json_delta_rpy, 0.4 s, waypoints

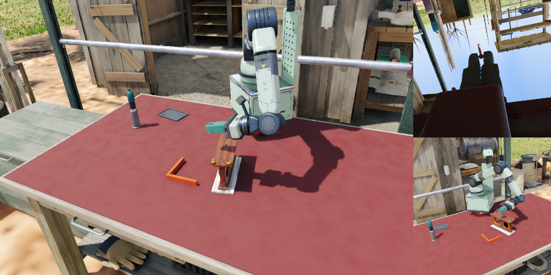R 330 306 220, 73 -64 -22, 66 75 2, 6. Camera 602 1270 760, -22 -84 -50, -95 29 -7

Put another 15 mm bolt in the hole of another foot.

{"arm": {"position": {"x": -51.5, "y": 39.7, "z": -31.8}, "rotation": {"roll": -5.2, "pitch": -4.8, "yaw": 19.6}, "grip": 0.00}}
